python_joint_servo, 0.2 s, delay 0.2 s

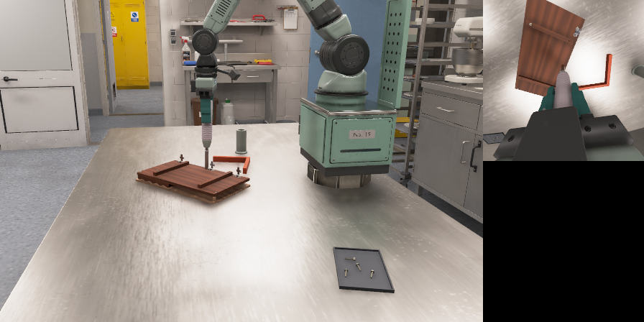R joints -2 30 -9 120 8 30 2, 407 -68 193, 0 -1 -100, -25 -97 1, 32. Camera 513 1210 443, -16 -94 -29, -99 16 0
arm.servo_j([-0.043, 0.527, -0.157, 2.095, 0.132, 0.531, 0.043])
arm.gripper.move(0.032)

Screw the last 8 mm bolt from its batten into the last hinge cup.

arm.servo_j([-0.029, 0.533, -0.145, 2.093, 0.144, 0.537, 0.029])
arm.gripper.move(0.000)
